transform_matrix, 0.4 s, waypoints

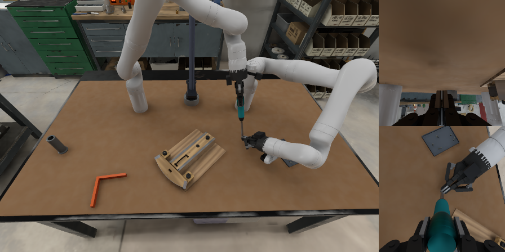R 270 218 245, 34 21 -92, 93 -23 29, 34. L 360 271 58, -70 -42 -58, 52 -86 0, 2. Camera 879 -33 772, -65 1 -76, 2 100 0
right matrix: 0.153 0.929 0.336 0.270 0.950 -0.232 0.209 0.218 0.272 0.287 -0.919 0.245; gripper: 0.034
left matrix: 0.499 0.516 -0.696 0.360 0.302 -0.857 -0.419 0.271 -0.812 -0.001 -0.584 0.058; gripper: 0.002

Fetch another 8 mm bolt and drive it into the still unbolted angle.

right matrix: -0.367 0.871 0.325 0.272 0.927 0.314 0.206 0.218 0.077 0.377 -0.923 0.246; gripper: 0.000
left matrix: 0.550 0.519 -0.655 0.359 0.331 -0.855 -0.399 0.271 -0.767 0.003 -0.642 0.061; gripper: 0.000
